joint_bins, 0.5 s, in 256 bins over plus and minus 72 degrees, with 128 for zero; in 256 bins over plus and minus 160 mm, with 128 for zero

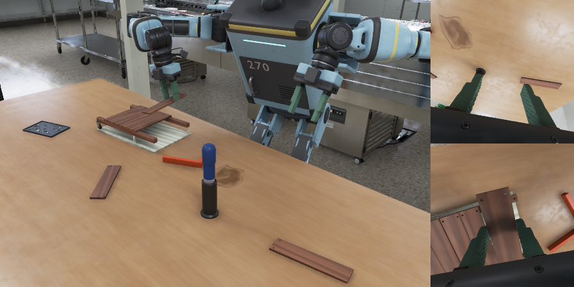R joints 125 55 -92 118 -79 86 -112, 434 -221 149, -9 13 -99, 11 99 12, 42. L joints 143 71 -100 122 -94 73 -135, 505 310 231, 44 -13 -89, 15 99 -7, 60. Torso joints 361. Base. Camera 1426 682 619, -73 -52 -44, -58 81 0

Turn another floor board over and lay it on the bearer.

129 128 125 131 117 132 127 80 135 130 128 112 154 170 120 139 131 128 128 128
